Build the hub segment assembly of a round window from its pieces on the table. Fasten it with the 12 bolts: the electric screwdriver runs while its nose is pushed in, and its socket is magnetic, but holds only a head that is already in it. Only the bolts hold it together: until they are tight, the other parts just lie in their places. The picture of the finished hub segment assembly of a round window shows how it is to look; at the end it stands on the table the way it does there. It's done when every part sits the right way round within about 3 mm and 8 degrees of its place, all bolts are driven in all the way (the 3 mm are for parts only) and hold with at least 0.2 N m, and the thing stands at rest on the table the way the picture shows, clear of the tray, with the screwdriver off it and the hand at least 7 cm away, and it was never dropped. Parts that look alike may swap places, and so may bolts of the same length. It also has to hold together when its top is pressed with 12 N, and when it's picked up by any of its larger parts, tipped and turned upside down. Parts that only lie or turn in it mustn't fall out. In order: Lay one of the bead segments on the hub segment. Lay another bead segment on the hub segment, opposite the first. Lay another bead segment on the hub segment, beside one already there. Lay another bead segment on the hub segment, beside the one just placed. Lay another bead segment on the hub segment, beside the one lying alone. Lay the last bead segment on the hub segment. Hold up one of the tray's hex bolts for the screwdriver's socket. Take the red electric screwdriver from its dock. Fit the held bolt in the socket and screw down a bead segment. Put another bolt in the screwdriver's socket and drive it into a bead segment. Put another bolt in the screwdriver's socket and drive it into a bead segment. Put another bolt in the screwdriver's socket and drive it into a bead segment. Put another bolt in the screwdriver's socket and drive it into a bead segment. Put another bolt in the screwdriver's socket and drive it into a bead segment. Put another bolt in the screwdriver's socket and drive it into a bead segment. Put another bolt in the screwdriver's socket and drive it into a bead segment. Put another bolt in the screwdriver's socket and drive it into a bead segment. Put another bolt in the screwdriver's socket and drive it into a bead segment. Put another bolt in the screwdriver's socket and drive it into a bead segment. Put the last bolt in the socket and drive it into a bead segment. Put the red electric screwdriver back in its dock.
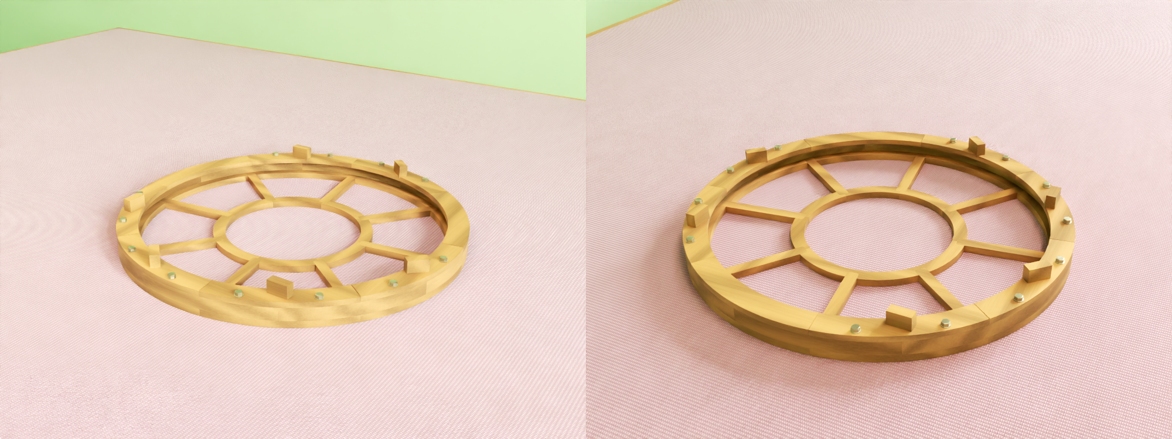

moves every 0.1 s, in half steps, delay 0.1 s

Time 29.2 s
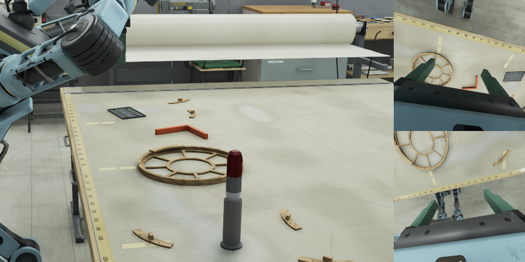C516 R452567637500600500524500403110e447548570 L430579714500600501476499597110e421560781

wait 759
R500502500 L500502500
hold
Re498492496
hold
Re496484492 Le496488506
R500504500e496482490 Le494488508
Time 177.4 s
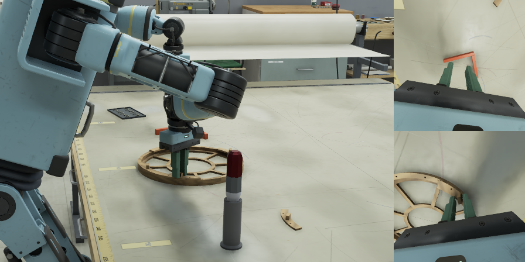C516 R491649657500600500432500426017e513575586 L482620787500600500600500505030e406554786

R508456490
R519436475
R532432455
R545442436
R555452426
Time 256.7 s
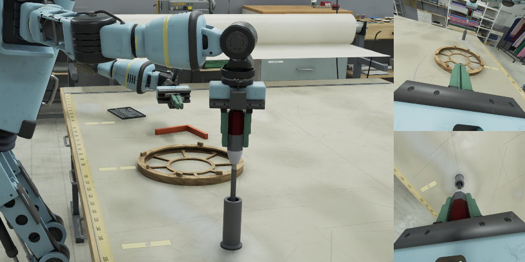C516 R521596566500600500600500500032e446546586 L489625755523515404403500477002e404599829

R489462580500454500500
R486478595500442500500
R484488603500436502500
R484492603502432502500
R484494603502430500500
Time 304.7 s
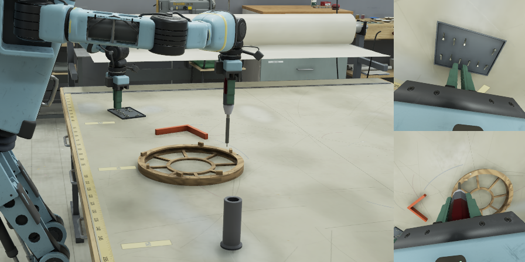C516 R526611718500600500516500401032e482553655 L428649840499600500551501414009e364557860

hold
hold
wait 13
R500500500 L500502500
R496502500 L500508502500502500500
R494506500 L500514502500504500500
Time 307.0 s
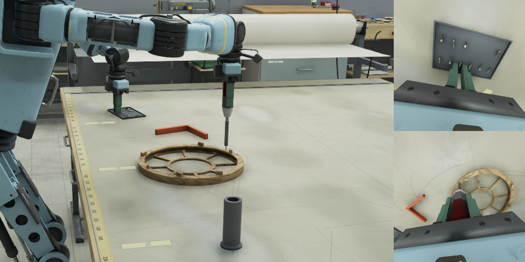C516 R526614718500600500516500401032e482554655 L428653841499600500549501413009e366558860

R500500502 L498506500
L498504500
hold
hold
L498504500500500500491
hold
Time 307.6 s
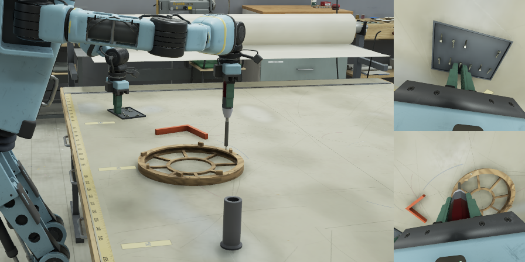C516 R526614718500600500516500401032e482555655 L428654841499600501549501413009e366558860

hold
hold
hold
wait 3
R498498502
hold
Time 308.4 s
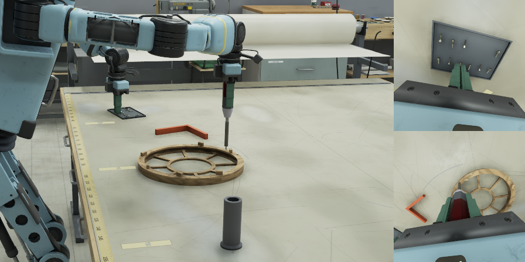C516 R526614718500600500516500401032e482555655 L428654840500600500549500413002e366558860

R500498502
R502500500
hold
R498500500
R498500500
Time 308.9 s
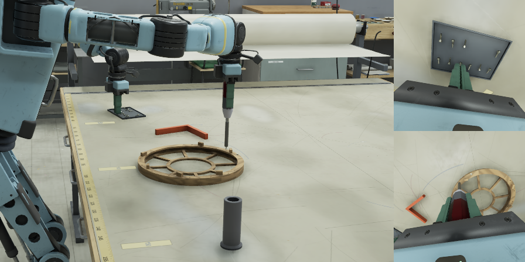C516 R526614718500600500516500401032e482555655 L428654840500600500549500413002e366558860

hold
hold
hold
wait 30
R500504500 L498496502
R500510500 L500488502
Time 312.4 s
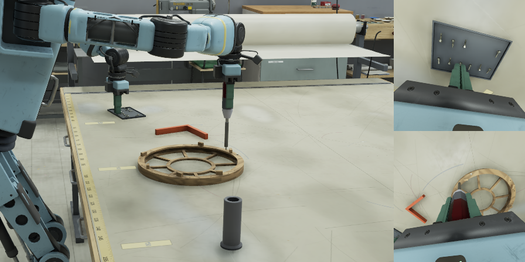C516 R526615718500600500516500401032e481555655 L428654840500600500549500413002e366558860

R498514500 L504476496498504500500
R498512500 L508468488494508500500
R498514500 L515462479488514498500
R500512500 L523456473484520495500
L532460463480526493500
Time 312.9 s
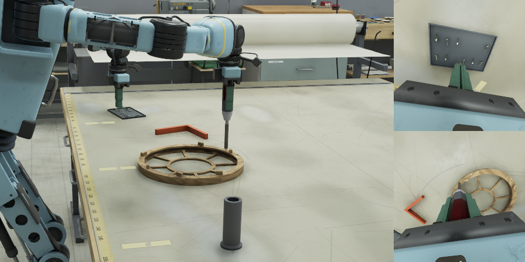C516 R526616718500600499516499401032e481556655 L430646837501600495542495409002e365556860

L540466454478530489500
L542472448477532487500
L542476448475534485500
L542478448475536485500
L542480448475534483500
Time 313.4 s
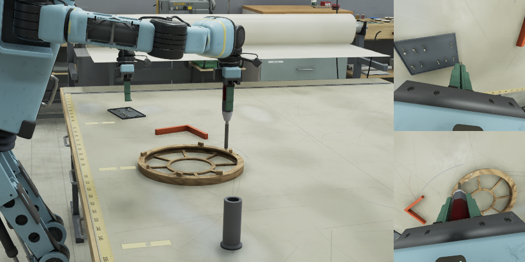C516 R526617718500600499516499401032e481556656 L440638825506596473513472405002e368556860

R500510500 L540484448475534479500
L540488448475534477500
L540488448475532477500
R500510500 L540488448477532475500e528512495
L538490448477530473500
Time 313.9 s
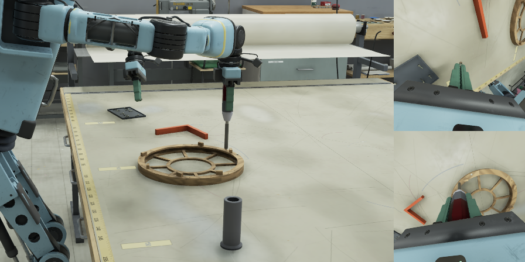C516 R526617718500600499516499401032e481556656 L451634810512585448476452416002e375560859

L540490450477528471500
L538490450477528469500
R498512500 L540488450479528467500
L538488450479526467500
L538490452477524467500
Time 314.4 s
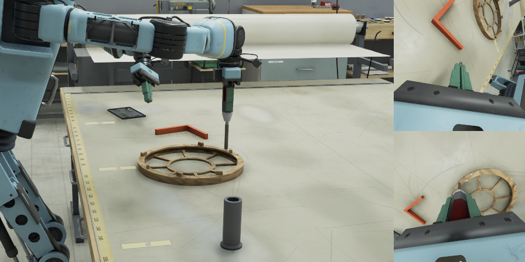C516 R526617718501600499516499401032e481556656 L461631797517568429442448437002e382566857

R500510498 L540490452477522465500
L542488450480520463500
L542486448482518461500
L542486448480516461500
L542488448480514461500e531544469
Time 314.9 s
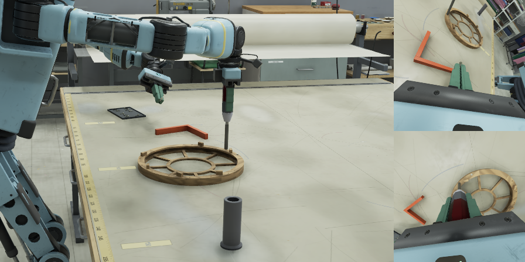C516 R526617718500600499516499401032e481556656 L472628783520546414416463460002e390577851

R500512500 L542488448482514461500
L542490448482512461500
L540492446483508465500
L534494447485506469500
L532494451487504471500
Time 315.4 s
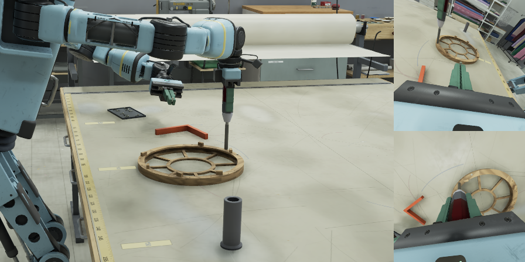C516 R526617718500600499516499401032e481556656 L483625768522523405404488474002e399589841

R500512500 L526496455491504480500
L518500461494502490500
L513502471498500496500
L509502476
L507500482
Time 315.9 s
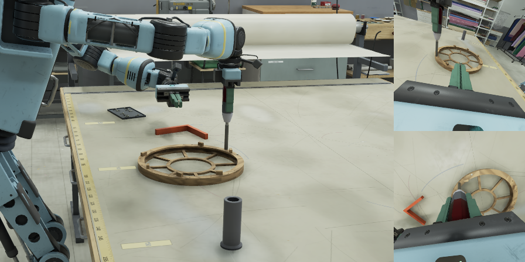C516 R526618718500600499516499401032e481556656 L488624758523514404403499477002e404596832

L505500484
L502502490
hold
hold
hold
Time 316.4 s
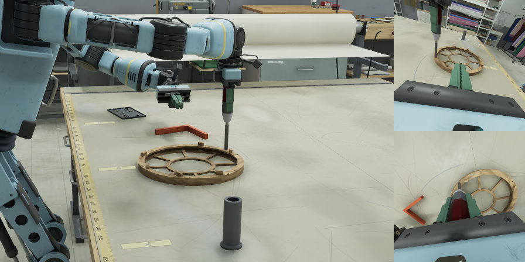C516 R526618718500600499517499401032e481557656 L489624755523515404403499477002e406597831

hold
hold
hold
hold
hold
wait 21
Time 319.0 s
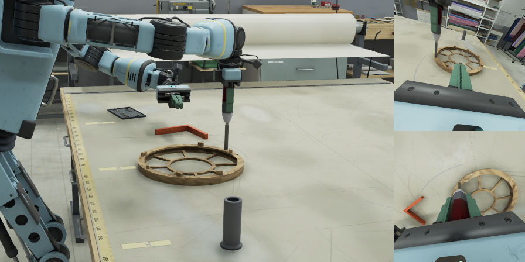C516 R526618718500600499516499401032e481557656 L489624755523515404403499477002e405597831

hold
hold
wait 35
R498508498504500500500
R494502492508500496500
R489500484516500493500
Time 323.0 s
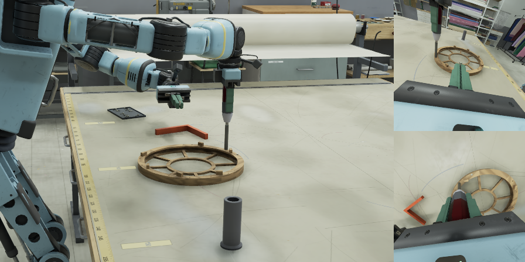C516 R526618718501600500516500401032e481557655 L489624755523515404403499477002e405597831

R483500471525500487500
R479504465531500483500
R478508461533500481500
R478510463533500481500
R479510465529500483500e462514408
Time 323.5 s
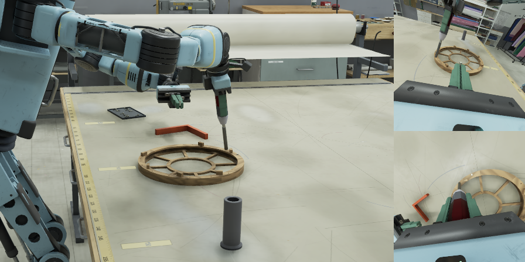C516 R521618710516595526518523404032e477560631 L489624755523515404403499477002e405597831

R483506473520500489500
R489496484
R488474498
R479448515496500502500
R469434535490500506500
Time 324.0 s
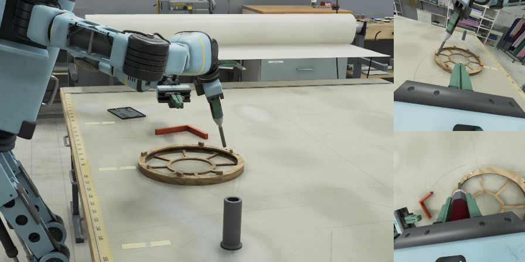C516 R517616705522590537520533408032e471561616 L489624755523515404403499477002e405597831

R460436556486500509500
R457442572484500511500
R457448582482498511500
R458450584480500511500
R461448582480500511500
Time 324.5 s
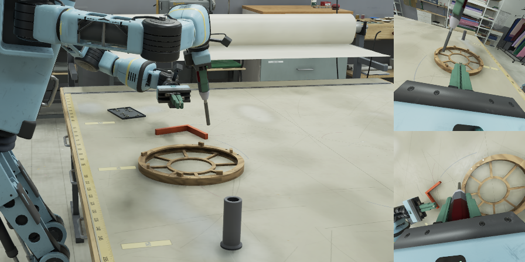C516 R506600723514596523518521404032e479553632 L489624755523515404403499477002e405597831

R463444581482500511500e515452611 L500500500500500498500
R463442579482500511500
R463444577484500511500
R465448577486500509500
R467460571488500507500
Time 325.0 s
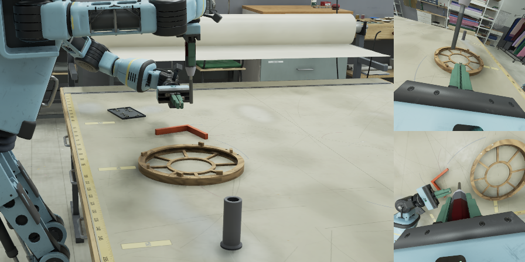C516 R496586744503600506516506401032e482542662 L489624755523514404403500477002e405597831

R471476561492500504500
R480492543496500502500
R489506522
R496510508
R500506502500500500500
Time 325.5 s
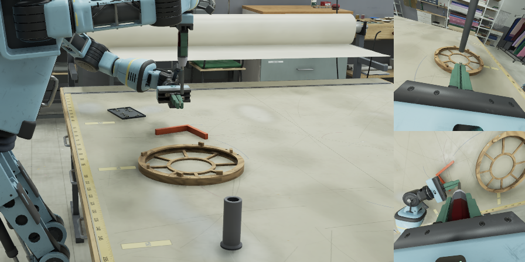C516 R490583756500600500516500401032e478538680 L489624755523514404403500477002e405597831

R500500500
hold
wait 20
R500500500
R494508500
R490516500
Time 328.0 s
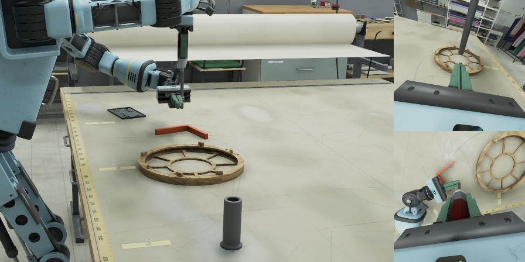C516 R490583756500600500516500401032e478538680 L489624755523514404403500477002e405597831

R494518500
R498516500
R500512500 L500498500
R500508500500504500500
R500504498500544500500
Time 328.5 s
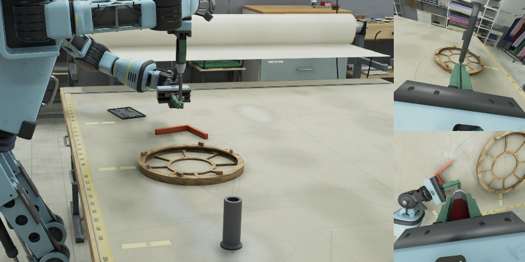C516 R489588756500600500516500401032e478541680 L489624755523514404403500477002e405597831

R500502498500590500500
R500502498500612500500
R498500500500616502500
R496502500500618502500 L500498500498500500500
R496502500500608500500
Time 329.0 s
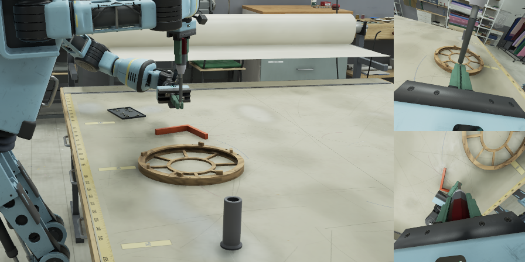C516 R489588755500600500444500417032e478541679 L489625755523515404403500477002e405597831

R498502500500530500500
R500498500500440502500
R500500500500392500500
R500500500500382500500
R500500500500382500500
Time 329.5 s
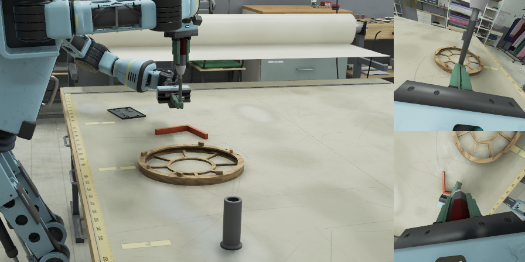C516 R489589756500600500443500418032e478541680 L489624755523514404403500477001e405597831

R500500500500388500500
R500500500500426500500
hold
hold
R500498500500500500500
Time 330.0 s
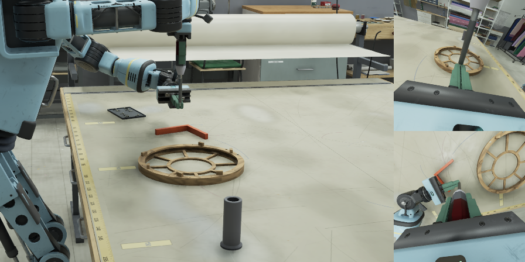C516 R489589756500600500516500401032e478542679 L489625755523514404403500477001e405597831

hold
hold
hold
hold
hold
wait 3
